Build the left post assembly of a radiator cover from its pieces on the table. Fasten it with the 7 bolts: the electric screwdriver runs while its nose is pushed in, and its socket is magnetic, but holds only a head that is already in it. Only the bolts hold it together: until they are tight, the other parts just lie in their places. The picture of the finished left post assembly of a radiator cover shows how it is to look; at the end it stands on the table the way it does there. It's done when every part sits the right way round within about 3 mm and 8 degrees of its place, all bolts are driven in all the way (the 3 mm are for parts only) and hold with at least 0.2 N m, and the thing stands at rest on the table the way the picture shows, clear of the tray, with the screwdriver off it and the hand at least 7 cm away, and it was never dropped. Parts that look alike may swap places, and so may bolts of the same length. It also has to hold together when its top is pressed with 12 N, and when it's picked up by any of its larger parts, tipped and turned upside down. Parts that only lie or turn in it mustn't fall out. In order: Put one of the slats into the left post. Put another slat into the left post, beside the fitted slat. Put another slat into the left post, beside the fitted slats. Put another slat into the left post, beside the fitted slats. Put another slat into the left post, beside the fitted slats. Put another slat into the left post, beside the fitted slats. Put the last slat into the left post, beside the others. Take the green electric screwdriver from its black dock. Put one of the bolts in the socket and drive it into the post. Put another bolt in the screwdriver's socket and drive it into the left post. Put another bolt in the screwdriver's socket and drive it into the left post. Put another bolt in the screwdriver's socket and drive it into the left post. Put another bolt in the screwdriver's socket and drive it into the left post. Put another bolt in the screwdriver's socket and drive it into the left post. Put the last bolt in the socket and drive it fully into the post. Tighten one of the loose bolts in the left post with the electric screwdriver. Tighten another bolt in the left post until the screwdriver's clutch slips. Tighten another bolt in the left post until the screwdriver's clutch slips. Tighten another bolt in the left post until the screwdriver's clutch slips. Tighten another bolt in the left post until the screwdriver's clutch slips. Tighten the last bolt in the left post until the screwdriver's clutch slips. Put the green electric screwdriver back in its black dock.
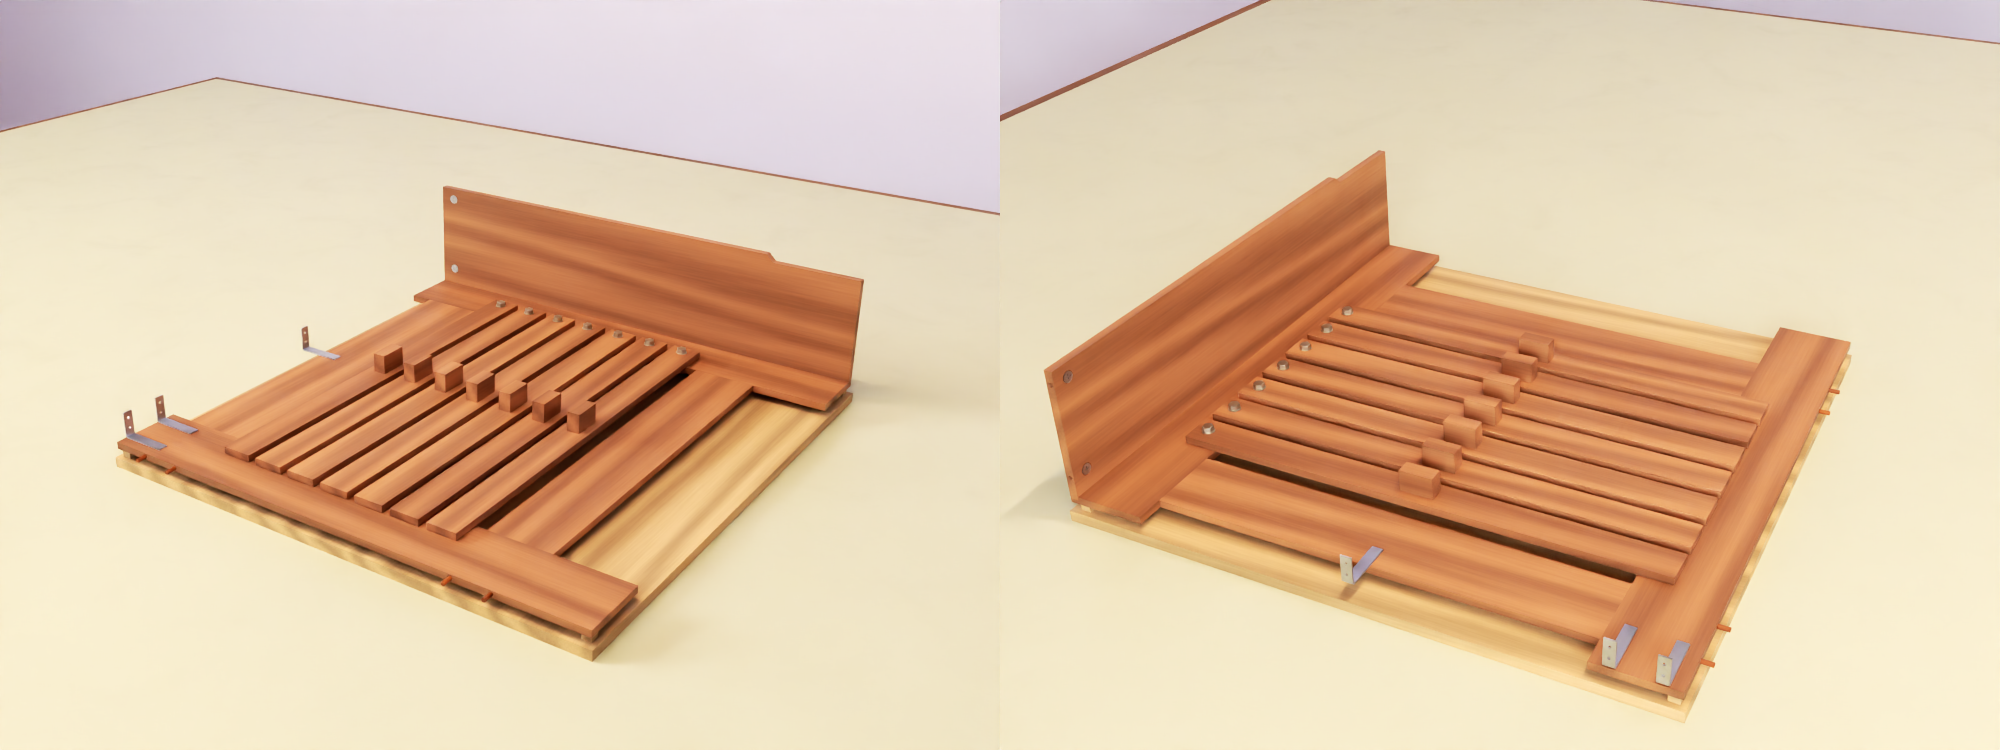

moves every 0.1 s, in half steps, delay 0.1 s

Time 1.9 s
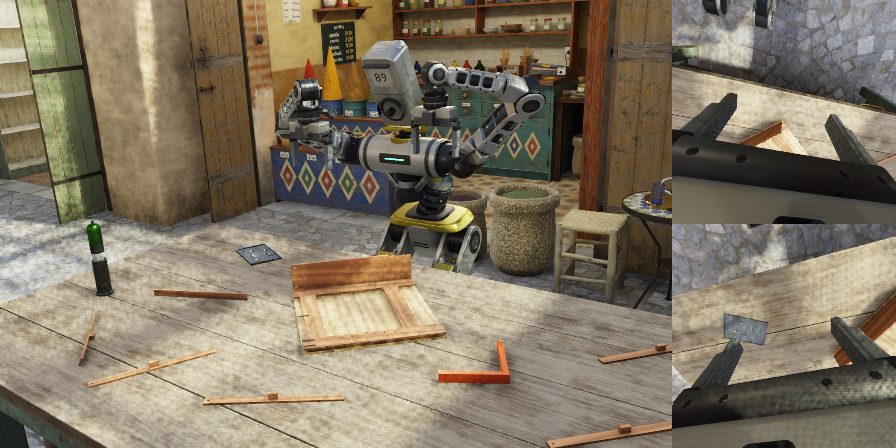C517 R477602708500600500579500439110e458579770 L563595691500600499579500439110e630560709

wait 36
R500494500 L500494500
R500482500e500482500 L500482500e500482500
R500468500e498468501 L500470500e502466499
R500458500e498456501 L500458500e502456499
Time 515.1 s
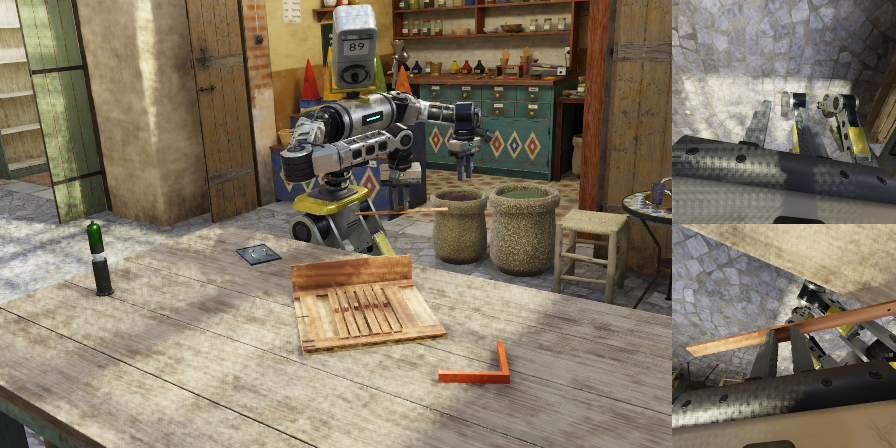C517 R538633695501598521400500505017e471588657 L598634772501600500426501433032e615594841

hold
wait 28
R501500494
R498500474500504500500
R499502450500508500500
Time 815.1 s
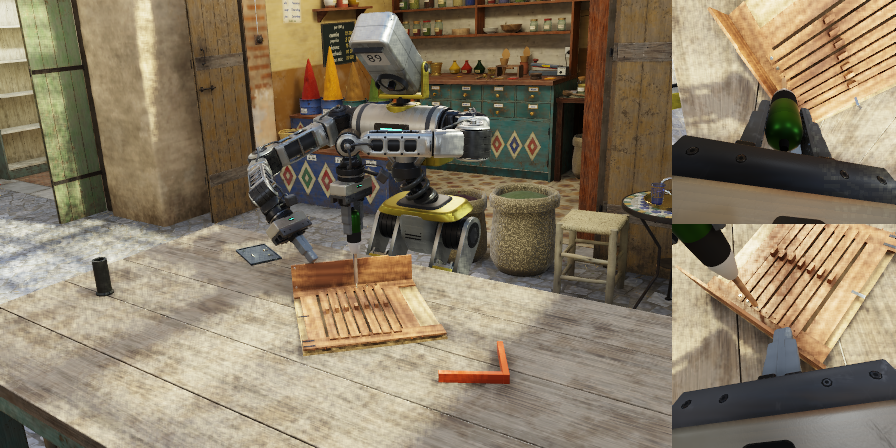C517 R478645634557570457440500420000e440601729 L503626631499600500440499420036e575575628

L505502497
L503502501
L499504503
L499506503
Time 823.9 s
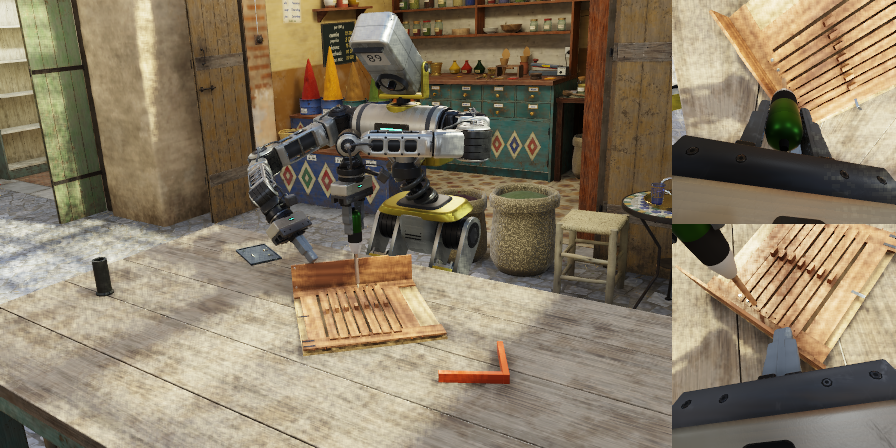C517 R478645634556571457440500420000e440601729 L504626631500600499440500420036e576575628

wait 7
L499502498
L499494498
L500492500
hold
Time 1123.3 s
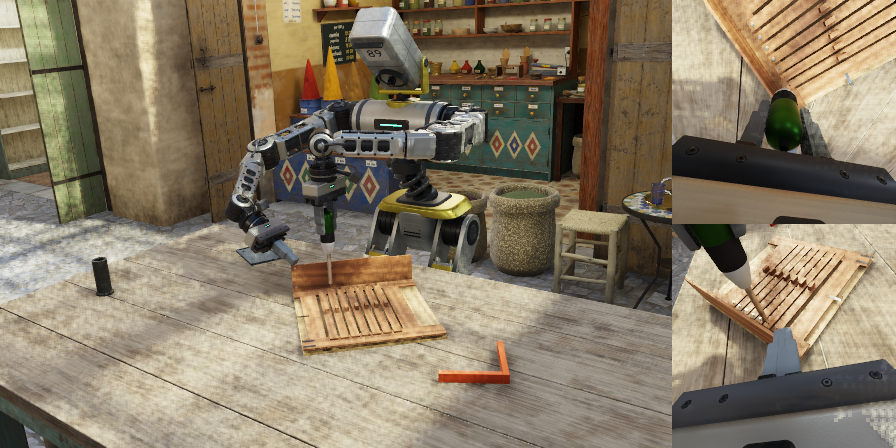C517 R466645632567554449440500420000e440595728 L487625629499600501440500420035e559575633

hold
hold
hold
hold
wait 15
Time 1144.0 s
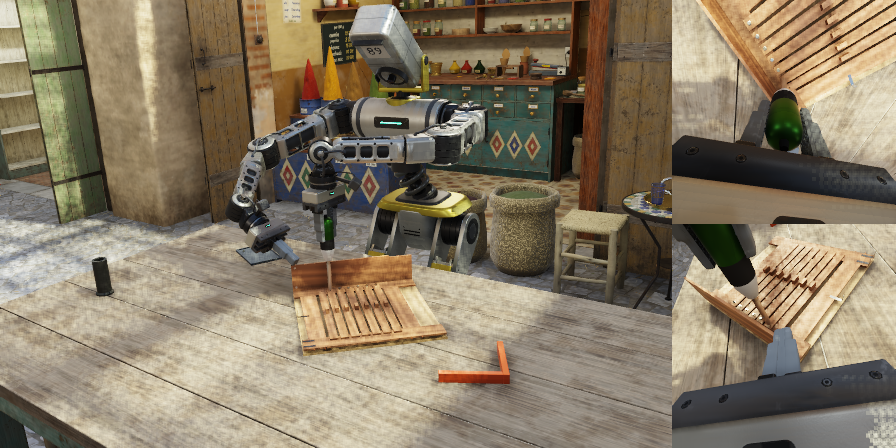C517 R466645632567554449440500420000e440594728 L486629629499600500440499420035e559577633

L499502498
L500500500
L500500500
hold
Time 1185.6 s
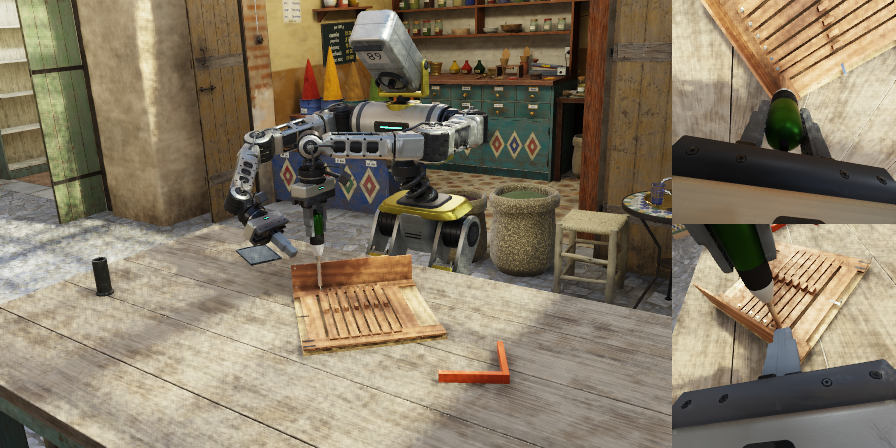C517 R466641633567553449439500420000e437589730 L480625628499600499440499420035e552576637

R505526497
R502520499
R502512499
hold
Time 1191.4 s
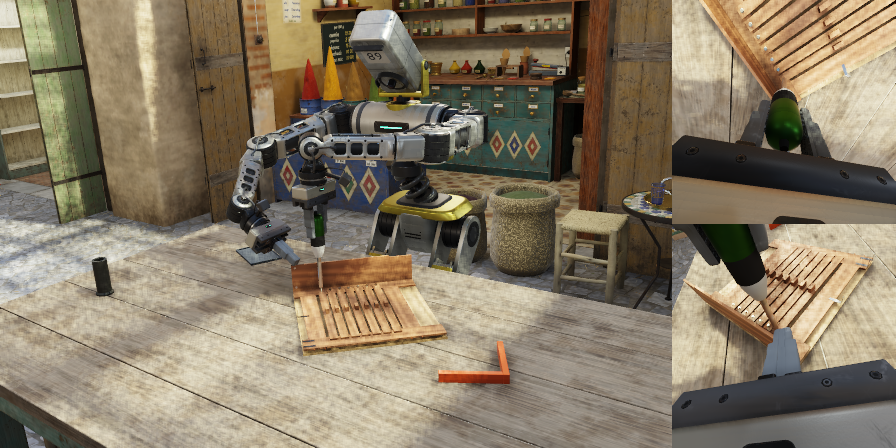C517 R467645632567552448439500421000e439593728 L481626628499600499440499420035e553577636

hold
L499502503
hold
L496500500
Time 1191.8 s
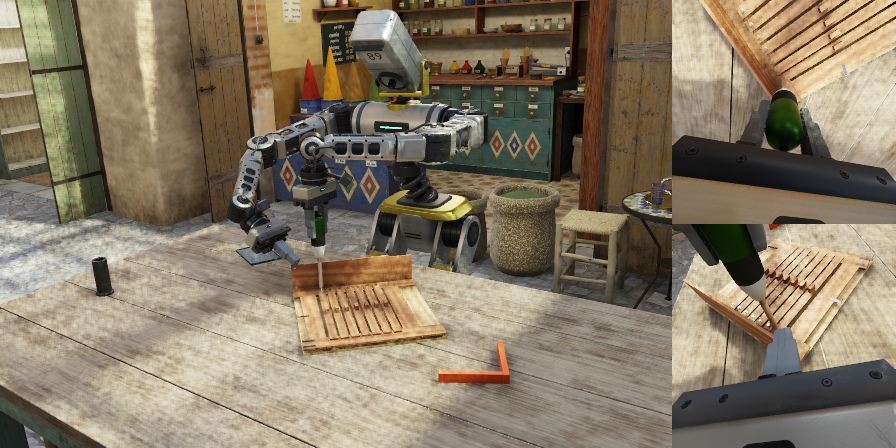C517 R467645632567552448439500421000e439593728 L481626628499600499440499420035e553577636

L496496498
L498496497
L498498497
L501500497
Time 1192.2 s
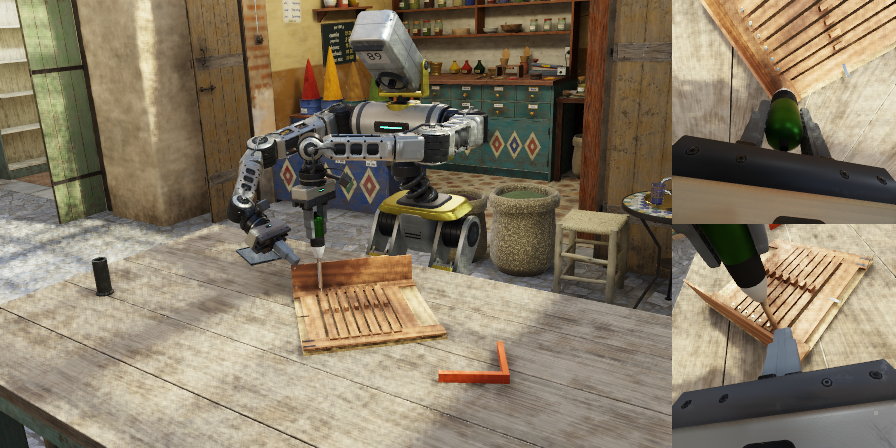C517 R467645632568552448439500421000e439593728 L481627628500600500440499420035e552577636

L503500498
hold
L503498501
L502498503
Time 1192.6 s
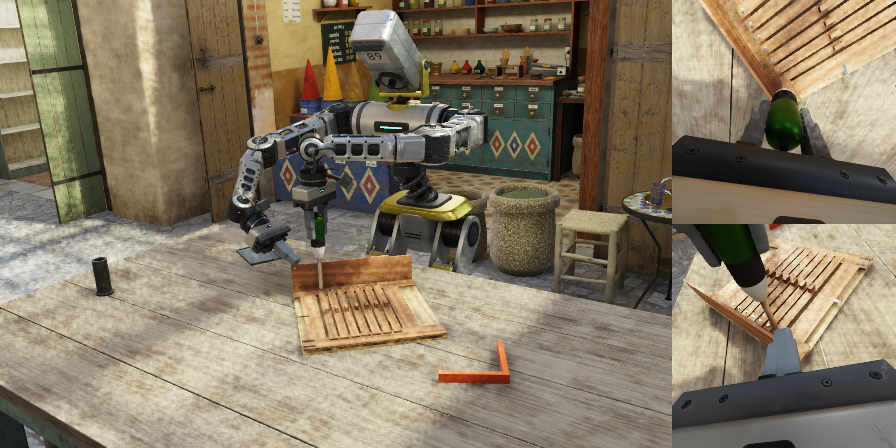C517 R467645632567552448439500421000e439593728 L481627628499600500440499420035e553577636

L498500501
L496500498
L496500498
L499502498
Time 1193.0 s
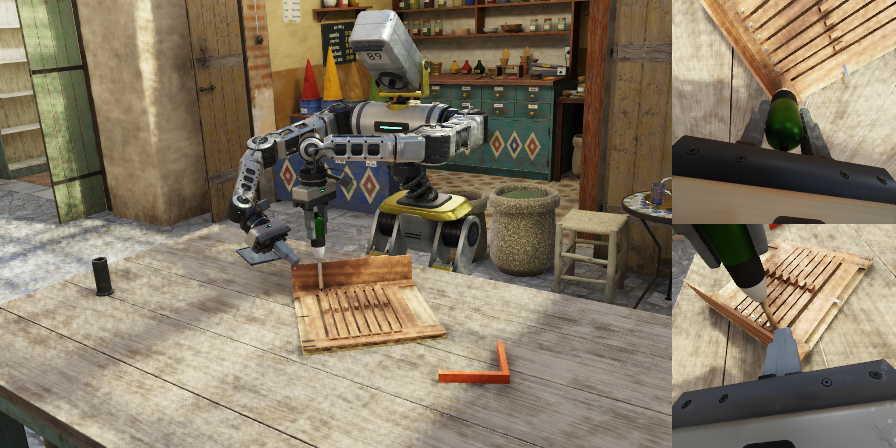C517 R467645632568552448439500421000e439593728 L481627628499600499440499420035e553577636

L500502500
hold
hold
hold
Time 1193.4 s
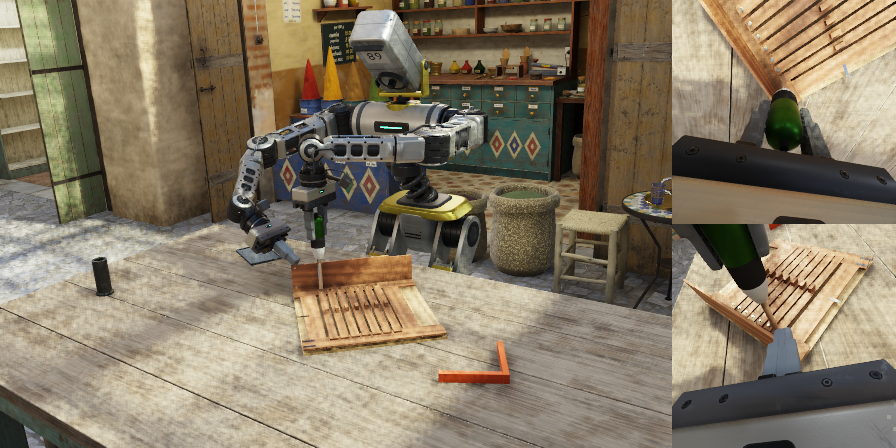C517 R467645632568552448439500421000e439593728 L481627628499600500440499420035e553577636

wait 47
L497500499
hold
L497502499
L500504500
L503504501
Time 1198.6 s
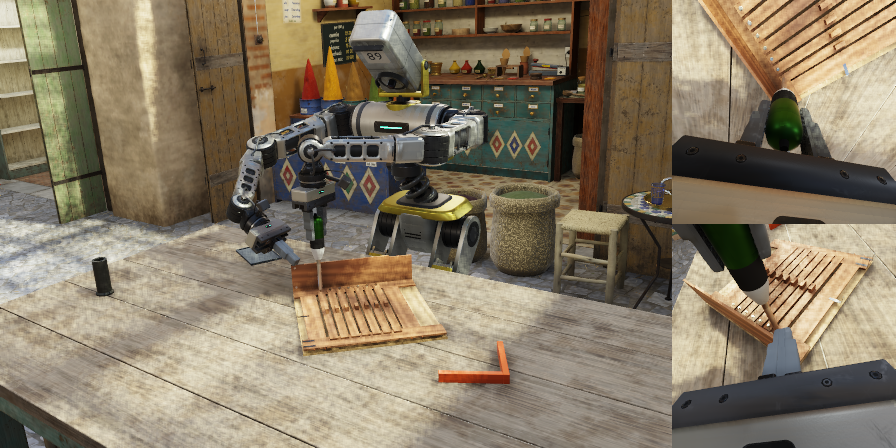C517 R467645632568552448439500421000e439593728 L480628628499600500440499420035e552577636

L504502500
L506502498
L504500500
hold
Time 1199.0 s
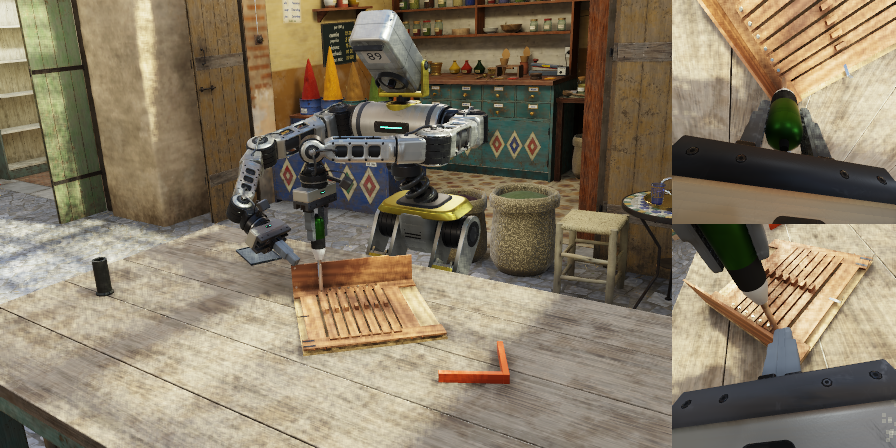C517 R467645632568552448439500421000e439593728 L481628628499600500440499420035e553578636

hold
L499500498
L496500498
hold
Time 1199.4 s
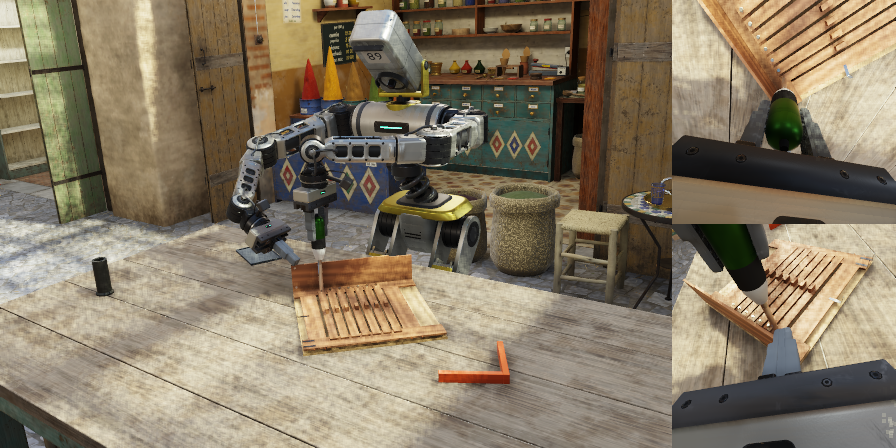C517 R467645632567552448439500421000e439593728 L481628628499600500440499420035e553578636

hold
hold
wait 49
L500504500
L500508500
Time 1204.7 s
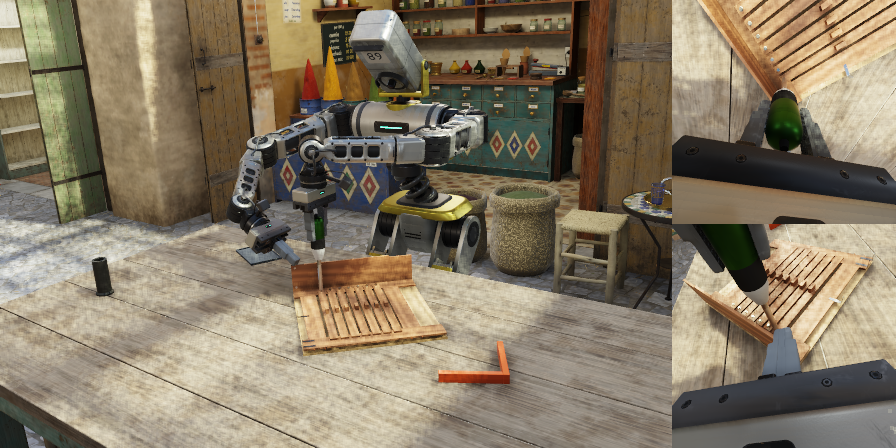C517 R467645632567552448439500421000e439593728 L481628628499600500440499420035e553578636

L500510500
L499512498
L501514497
L501514497
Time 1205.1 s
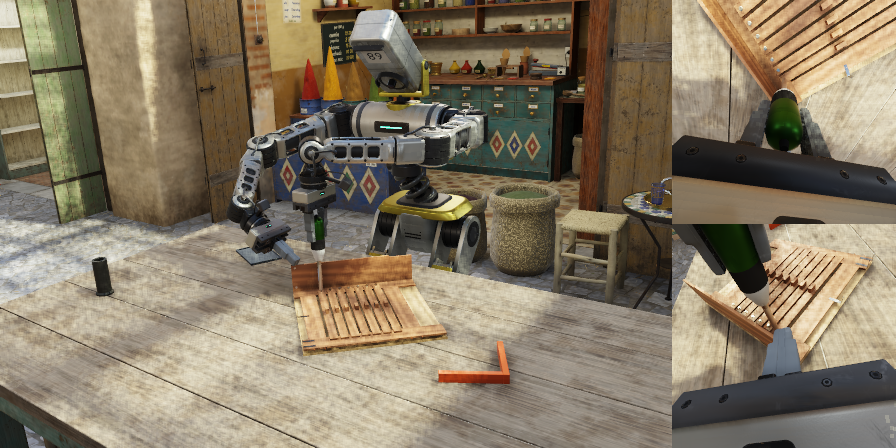C517 R467645632567552448439499421000e439593728 L481629628499600500440499420035e553578636

hold
hold
L499512498
hold
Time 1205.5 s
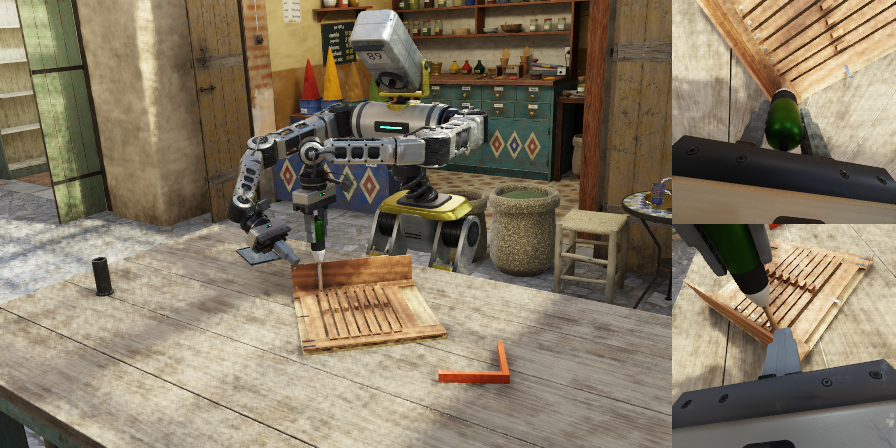C517 R467645632567552448439499421000e439593728 L481629628499600500440499420035e553578636

L499512498
hold
hold
hold
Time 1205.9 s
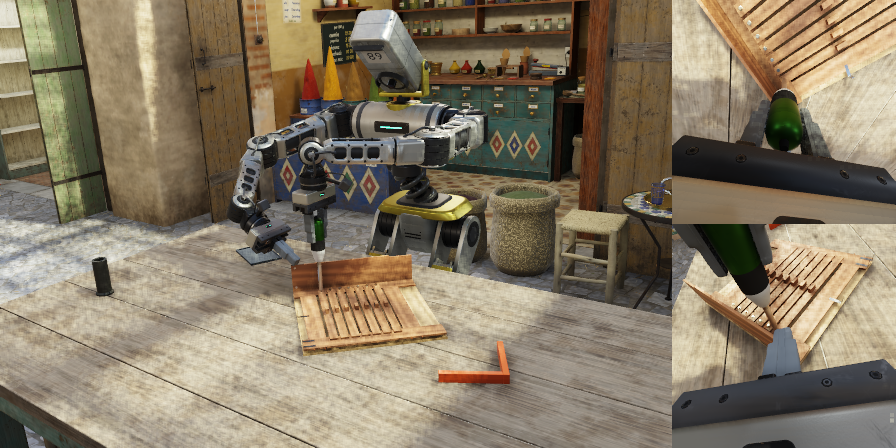C517 R467645632567552448439499421000e439593728 L481629628499600500440500420035e552578636

L498512501
hold
hold
L500510500
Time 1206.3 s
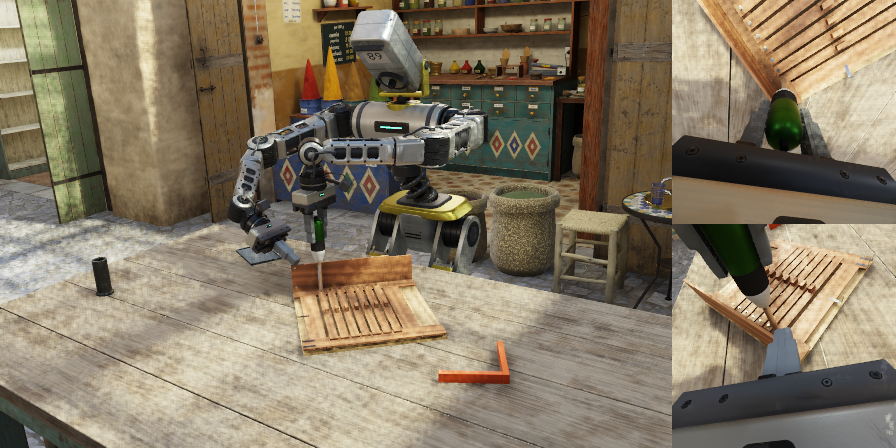C517 R467645632567552448439499421000e439593728 L481629628500600499440499420035e552578636

L500512500
hold
L500514500
hold
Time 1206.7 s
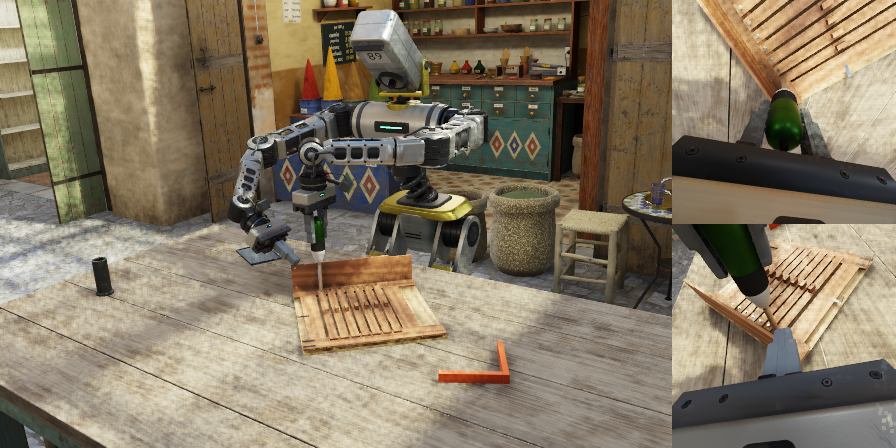C517 R467645632567552448439499421000e439593728 L481629628499600499440499420035e552579636

L500514500
L501514497
hold
hold
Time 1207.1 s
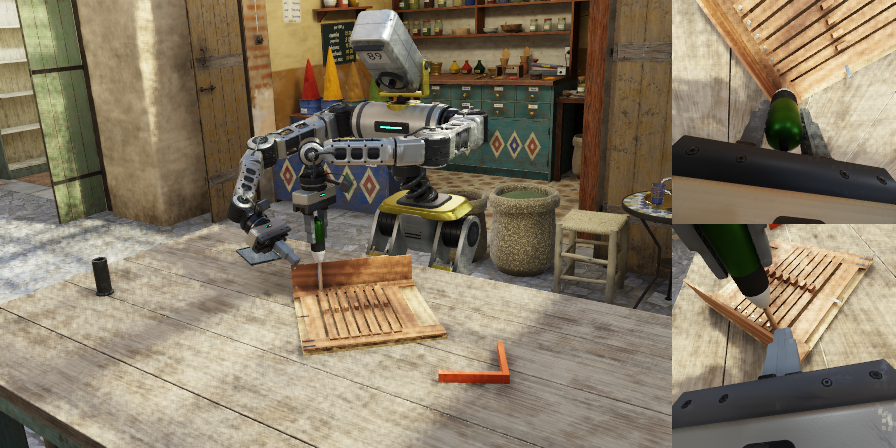C517 R467645632567552448439499421000e439593728 L481630628499600500440499420035e553579636

L500516500
hold
hold
L499516498
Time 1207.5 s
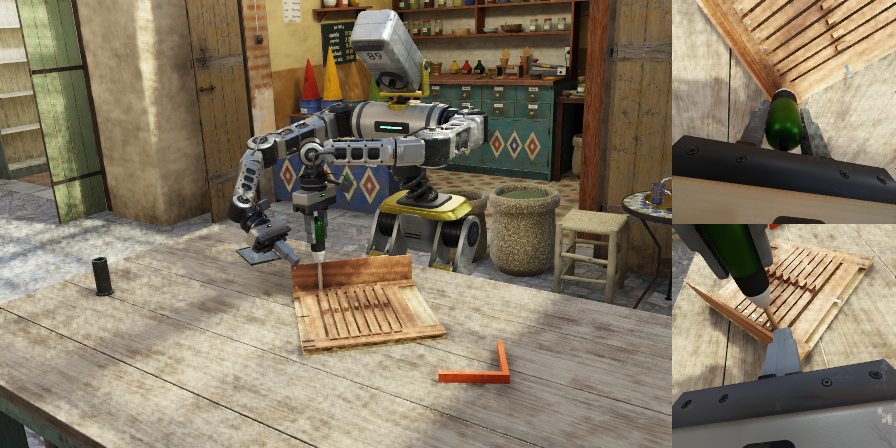C517 R467645632567553448439499421000e439593728 L481630628499600499440499420035e553579636

hold
L499518498
hold
L502518499
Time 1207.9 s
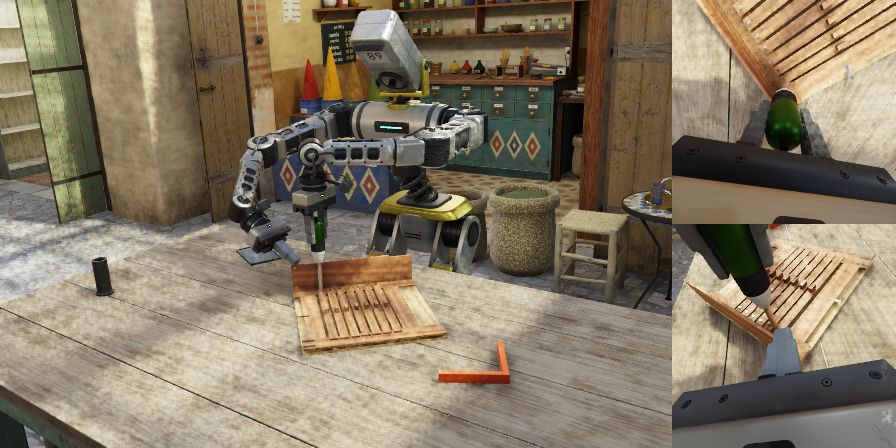C517 R467645632567553448439499421000e439593728 L481630628499600500440499420035e552579636

hold
hold
hold
hold
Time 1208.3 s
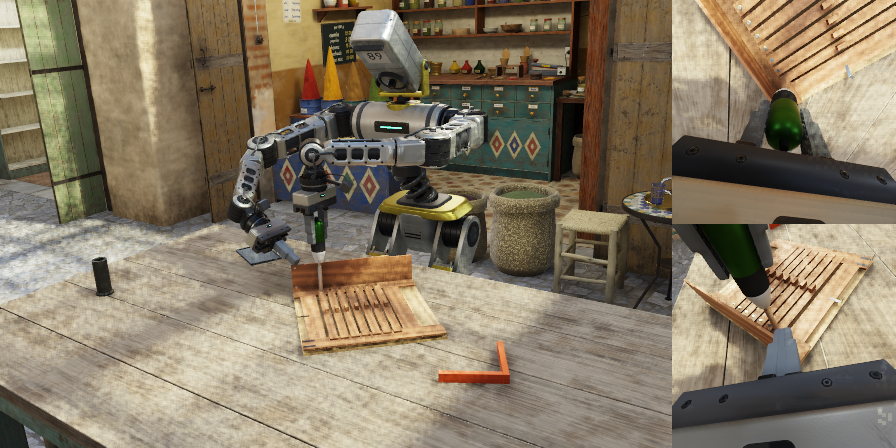C517 R467645632567553448439500421000e439593728 L481630628499600499440499420035e553579636

hold
hold
hold
hold
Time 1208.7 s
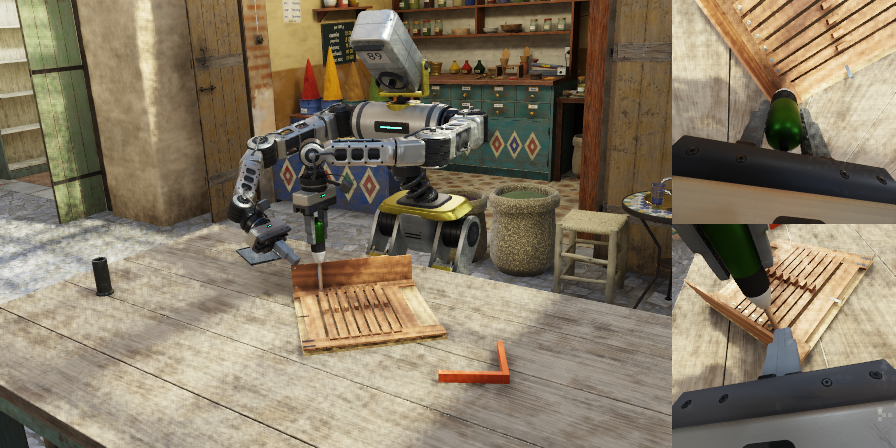C517 R467645632567553448439500421000e439593728 L481630628499600499440499420035e553579636

hold
hold
hold
hold
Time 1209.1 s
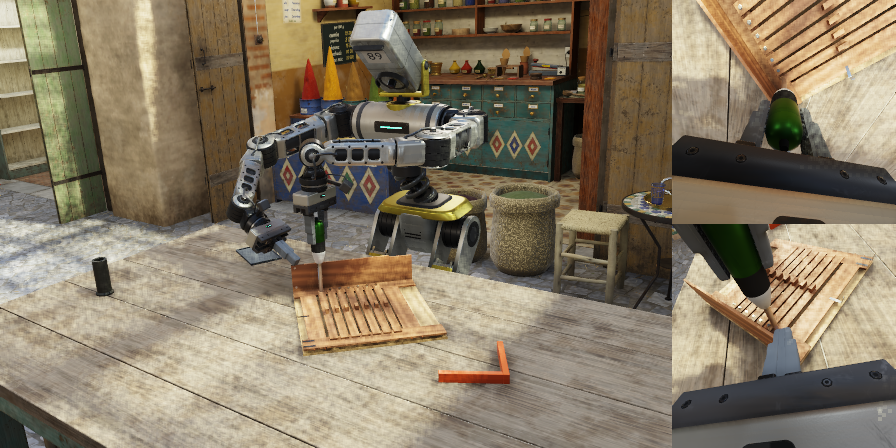C517 R467645632567553448439500421000e439593728 L481630628499600499440499420035e553579636

hold
hold
hold
hold
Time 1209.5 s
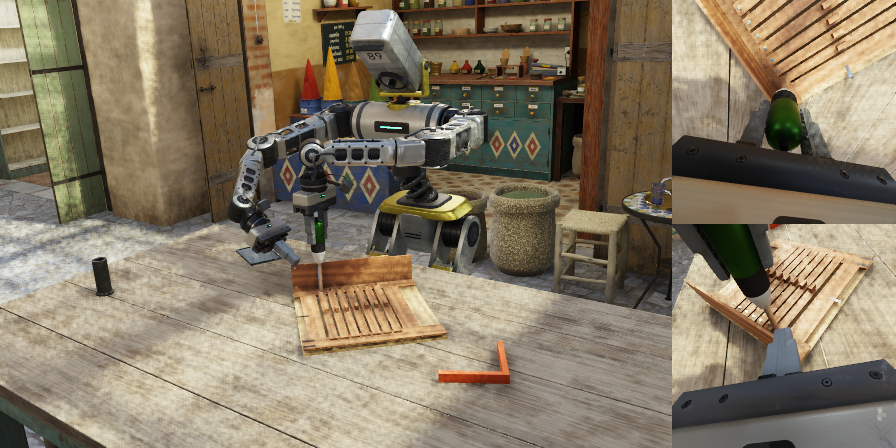C517 R467645632567553448439500421000e439593728 L481630628499600499440499420035e553579636

hold
hold
L499510498
L501500497
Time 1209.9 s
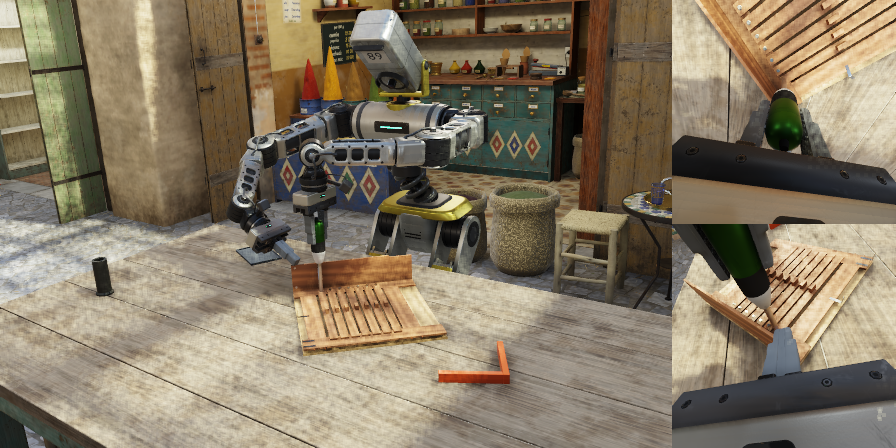C517 R467645632567553448439500421000e439593728 L481630628499600499440499420035e553579636

L501492497
L501488497
L502484499e500484500
L503480501
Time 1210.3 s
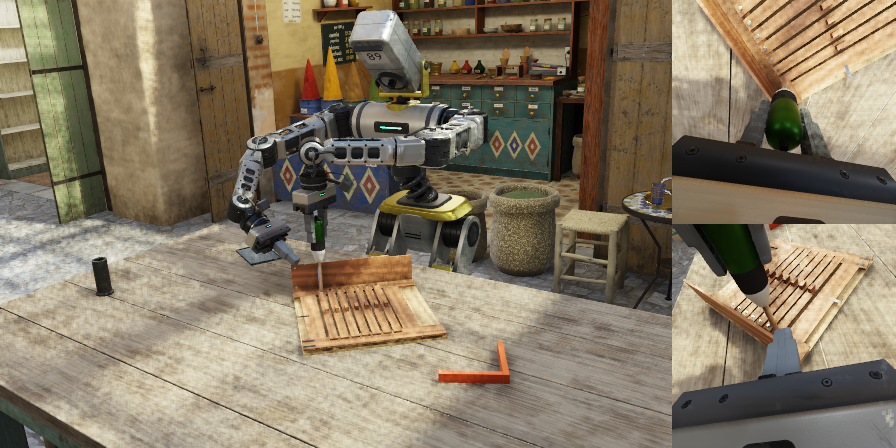C517 R467645632568552448439500421000e439593728 L481628628499600500440500420035e553579636

L508488502
L516496502
L520500501
L519502504
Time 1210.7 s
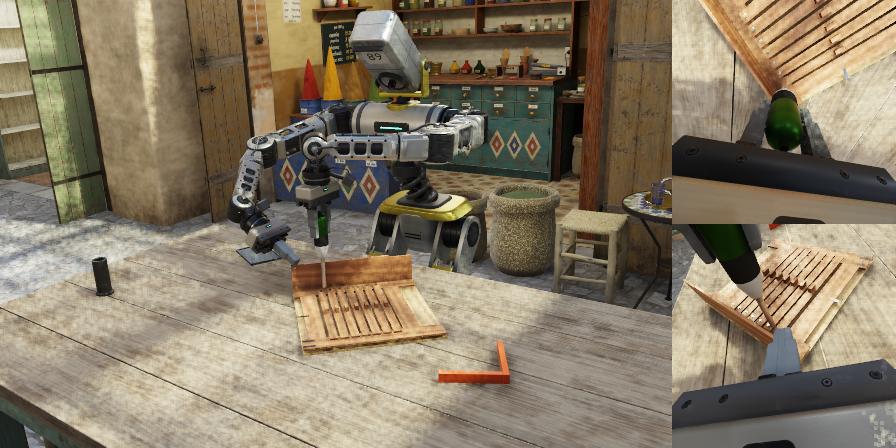C517 R467645632568552448439500421000e439593728 L483626628499600499440499420035e555576635

L517504504
L510506501
L504504500
L501504502
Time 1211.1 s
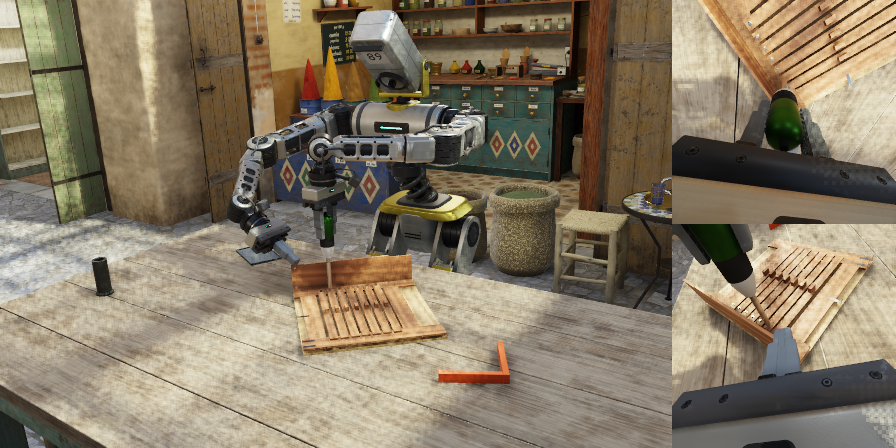C517 R467645632567552448439500421000e439593728 L487628629499600499440499420035e559577633

L500504500
L500504500
L500506500
L500508500
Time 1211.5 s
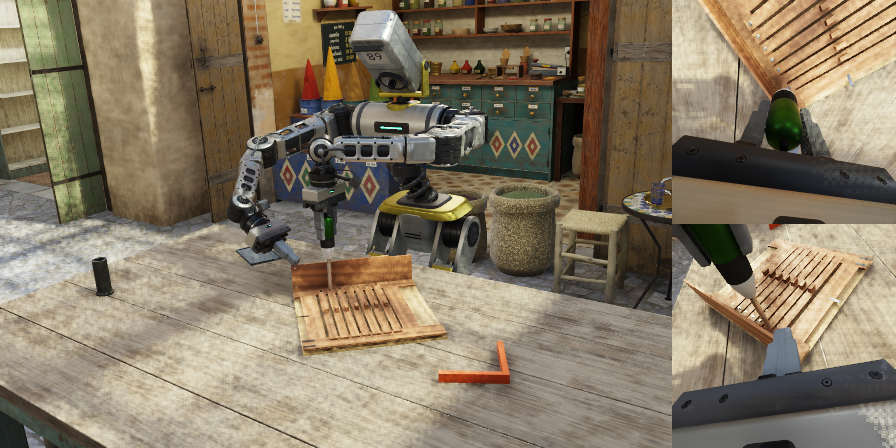C517 R467645632567552448439500421000e439593728 L487628629499600499440499420035e559578633

L499510498
L500512500
hold
hold
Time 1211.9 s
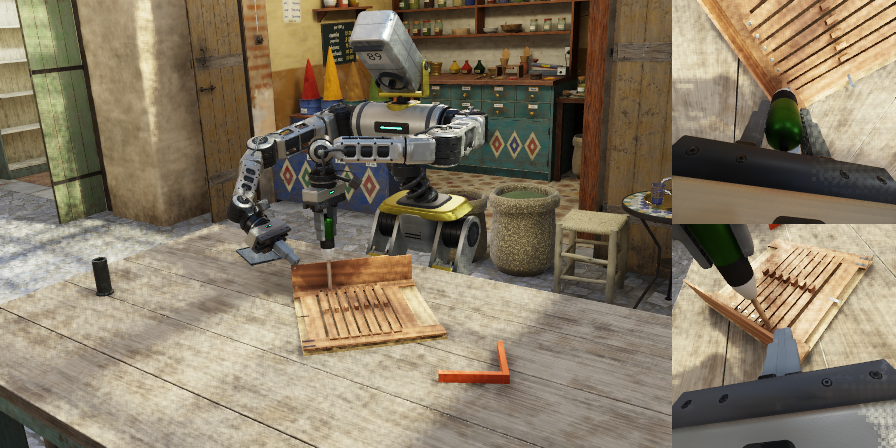C517 R467645632567552448439500421000e439593728 L487629629499600499440499420035e559578633

hold
hold
L500504500
L500502500
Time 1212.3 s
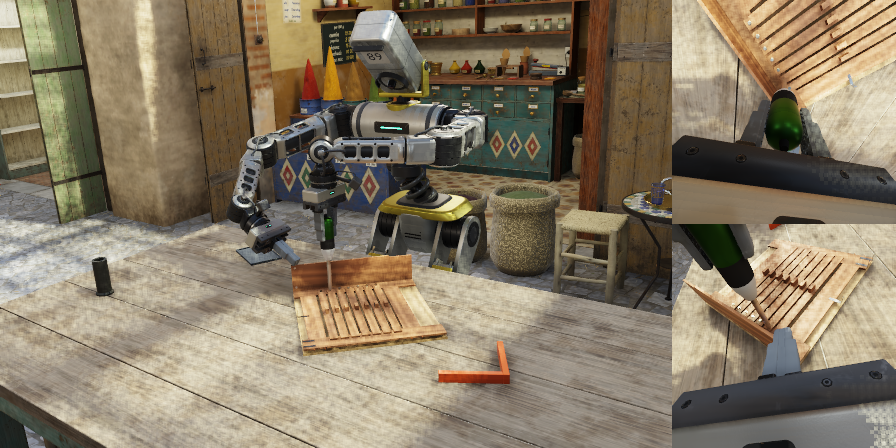C517 R467645632567552448439500421000e439593728 L487629629499600499440499420035e559578633

L500500500
L499500498
L499498498
hold
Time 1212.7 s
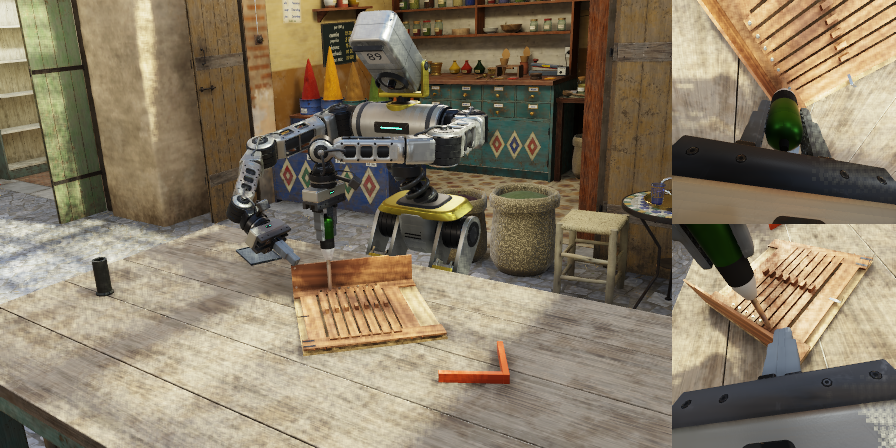C517 R467645632568552448439500421000e439593728 L486629629499600500440499420035e559578633

hold
hold
hold
hold
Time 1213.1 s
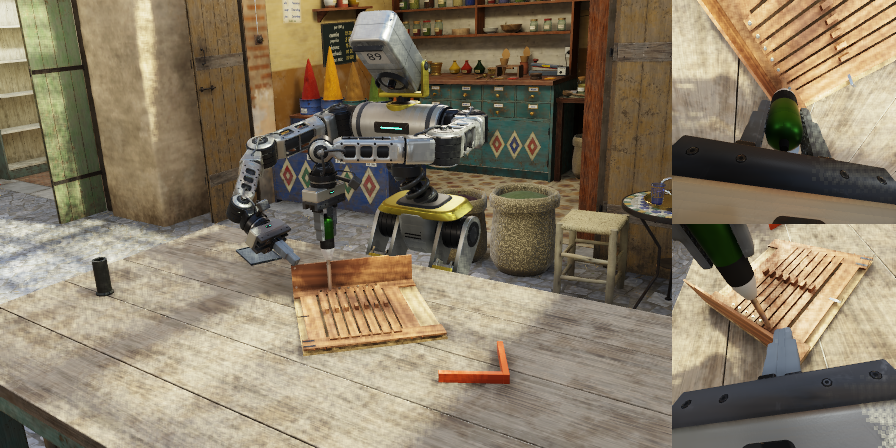C517 R467645632568552448439500421000e439593728 L486629629499600500440499420035e559578633

L500500500
L500504500
L500508500
L500512500
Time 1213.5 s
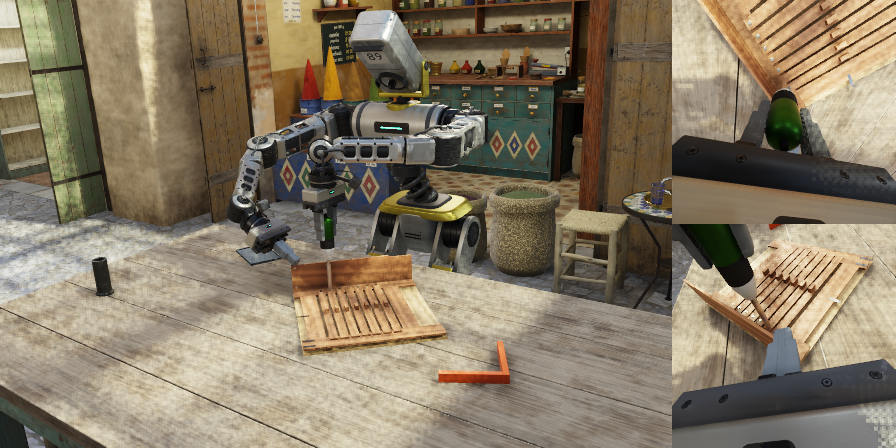C517 R467645632567552448439500421000e439593728 L486629629499600499440499420035e559578633

L500514500
L499514498
L499514498
hold
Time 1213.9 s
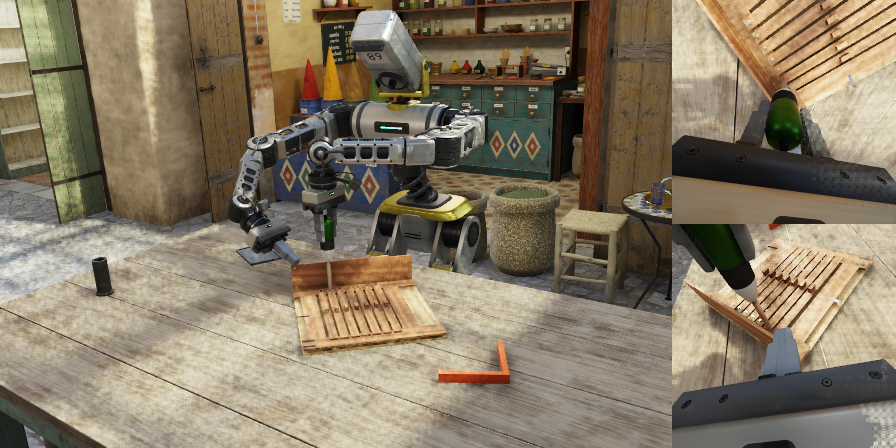C517 R467645632567552448439499421000e439593728 L486629629499600499440499420035e559578633

hold
L500514500
hold
hold
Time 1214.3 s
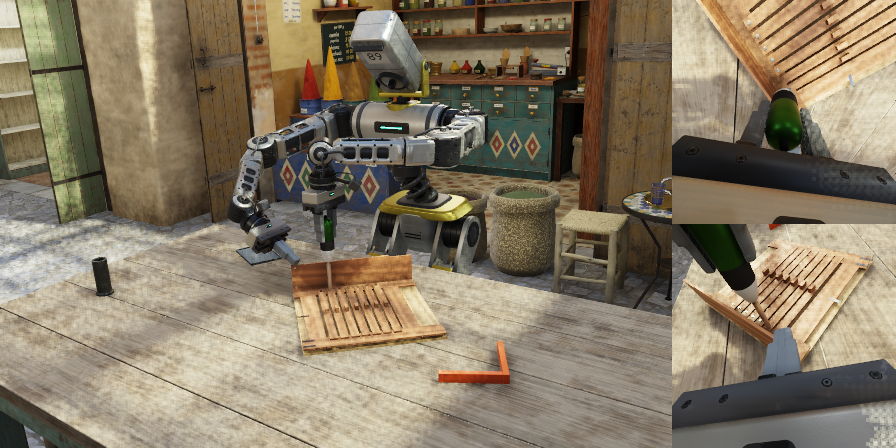C517 R467645632567552448439499421000e439593728 L486630629499600499440499420035e559579633

hold
hold
hold
L501514497
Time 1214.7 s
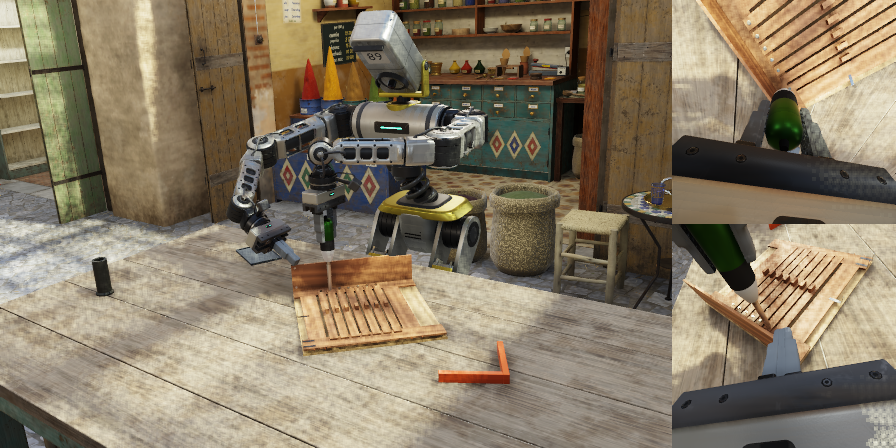C517 R467645632567552448439499421000e439593728 L486630629499600499440499420035e559579633

hold
hold
L499514498
hold
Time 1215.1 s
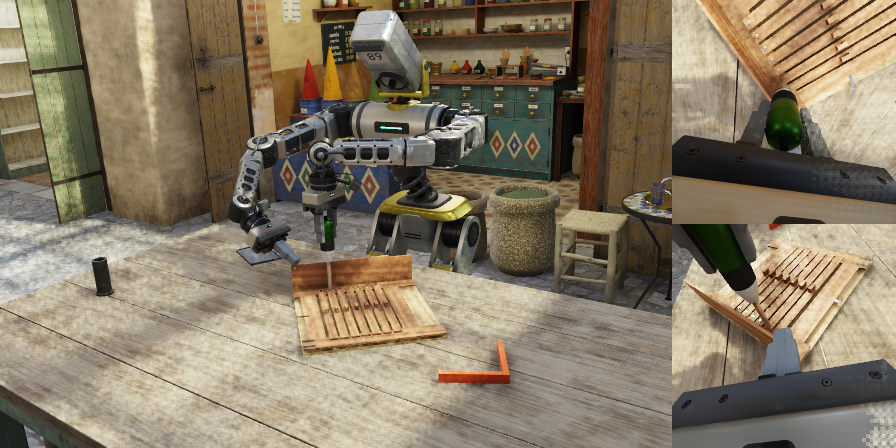C517 R467645632567552448439499421000e439593728 L486630629499600499440499420035e559579633

L499514498
hold
L499514498
L499516498
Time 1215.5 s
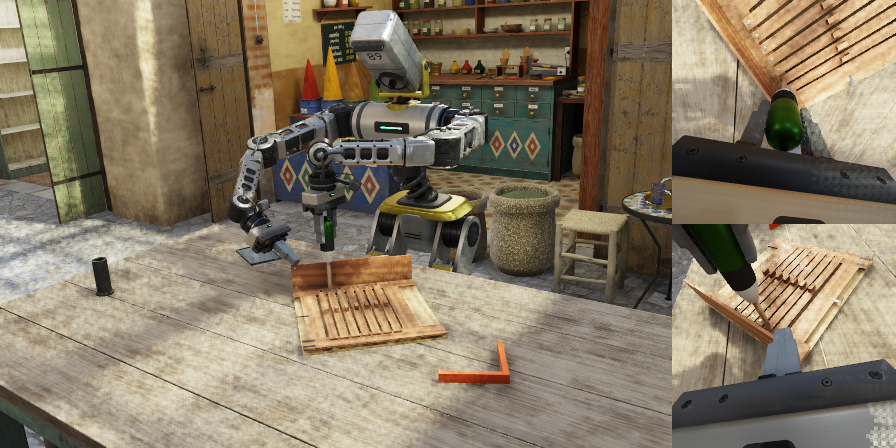C517 R467645632567552448439499421000e439593728 L486630629500600500440499420035e558579633

hold
hold
hold
hold
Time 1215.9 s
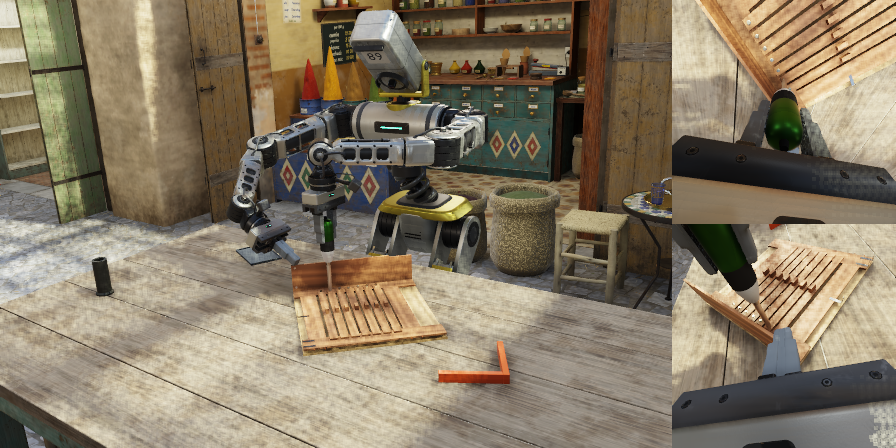C517 R467645632567553448439499421000e439593728 L486630629500600500440499420035e558579633

hold
hold
hold
hold
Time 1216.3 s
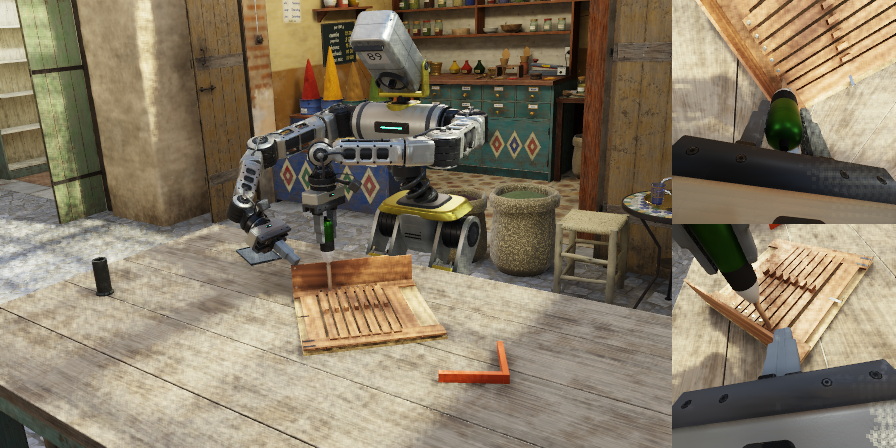C517 R467645632567553448439500421000e439593728 L486630629500600500440499420035e558579633

hold
hold
L500512500
L500502500
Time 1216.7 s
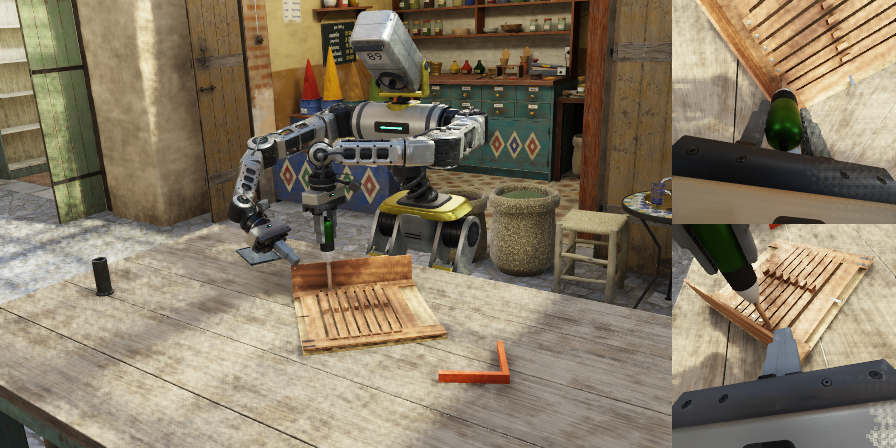C517 R467645632567553448439500421000e439593728 L486630629500600499440499420035e558579633

L501492502
L501488502
L501484502
L501482502
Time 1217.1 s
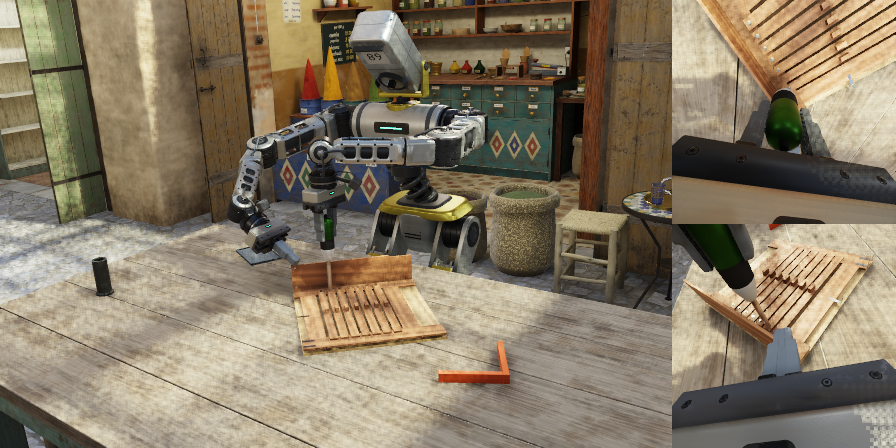C517 R467645631568552448439500421000e439593728 L486629629499600499440499420035e559578633

L506488501
L514494500
L522496500
L523500502e523494492
